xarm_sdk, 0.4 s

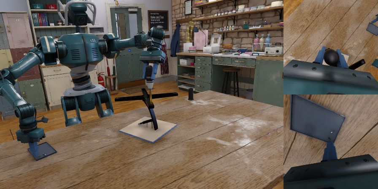R 487 -387 35, 0 0 -100, 67 74 0, 0. L 682 134 343, 20 -39 -90, -89 -46 0, 34. Base. Camera 1445 -339 515, -84 47 -27, 50 86 -6
right.set_servo_cartesian([486.7, -387.2, 34.9, 179.8, -0.1, 138.0])
right.set_gripper_position(0)
left.set_servo_cartesian([681.7, 134.2, 342.6, 179.8, -26.0, -62.8])
left.set_gripper_position(265)
base.move(0.0, 0.0, 0.0)

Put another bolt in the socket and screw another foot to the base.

right.set_servo_cartesian([486.6, -387.2, 34.9, 179.8, -0.1, 138.0])
right.set_gripper_position(3)
left.set_servo_cartesian([682.3, 132.8, 340.6, 179.9, -25.9, -62.9])
left.set_gripper_position(0)
base.move(0.0, 0.2, 0.0)
